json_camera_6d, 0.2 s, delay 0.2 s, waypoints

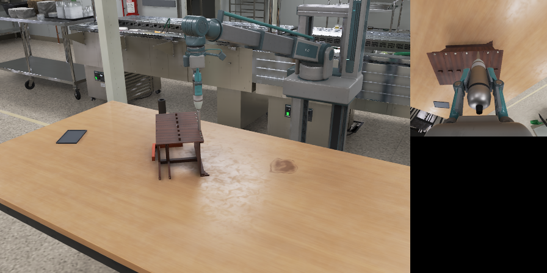R -27 -171 1501, 4 92 40, 12 39 -91, 34. Base. Camera 763, -3 -92 -40
{"arm": {"position": [-0.027, -0.171, 1.501], "rotation": [0.992, -0.080, 0.093, 0.117, 0.393, -0.912], "gripper": 0.034}, "base": [0.000, 0.000, 0.000]}

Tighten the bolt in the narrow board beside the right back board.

{"arm": {"position": [-0.021, -0.168, 1.499], "rotation": [0.992, -0.082, 0.094, 0.118, 0.393, -0.912], "gripper": 0.000}, "base": [0.000, 0.000, 0.000]}
